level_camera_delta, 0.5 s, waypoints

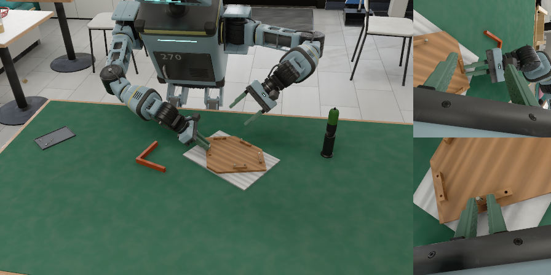R -35 957 1274, 68 73 2, -4 7 -100, 15. L 89 768 1199, -76 61 -20, -64 -67 38, 69. Base. Camera 1752, -2 59 81, 100 4 0

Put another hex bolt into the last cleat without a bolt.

R464472505507504505500 L500500500 B500500500
